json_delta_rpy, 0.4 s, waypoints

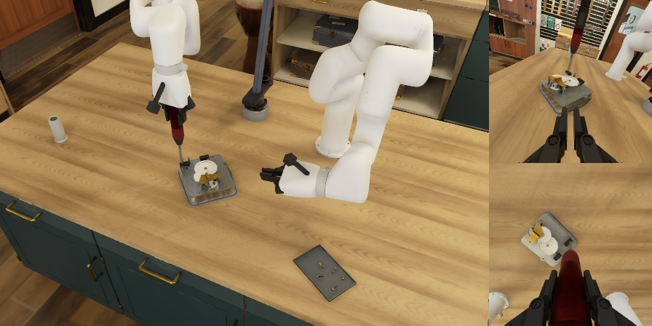R 422 -72 1016, 0 0 -100, 1 -100 0, 36. L 404 223 877, 2 -98 -19, -97 -7 25, 8. Camera 1240 533 1739, -67 -31 -68, -43 90 0

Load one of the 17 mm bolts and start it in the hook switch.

{"right": {"position": {"x": 0.9, "y": 0.1, "z": 11.1}, "rotation": {"roll": 0.0, "pitch": 0.1, "yaw": -0.1}, "grip": 0.23}, "left": {"position": {"x": -0.1, "y": -0.2, "z": 0.0}, "grip": 0.10}}
